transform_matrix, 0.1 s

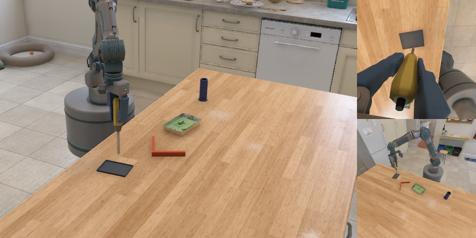R 381 -445 195, 0 0 -100, -95 31 0, 30. Base. Camera 1198 -1686 914, -37 82 -44, 90 43 3
matrix: -0.309 -0.951 -0.002 0.381 -0.951 0.309 0.002 -0.445 -0.002 0.002 -1.000 0.195; gripper: 0.030
base: 0.000 0.000 0.000

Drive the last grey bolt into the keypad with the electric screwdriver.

matrix: -0.139 -0.990 -0.003 0.385 -0.990 0.139 0.003 -0.401 -0.003 0.003 -1.000 0.202; gripper: 0.021
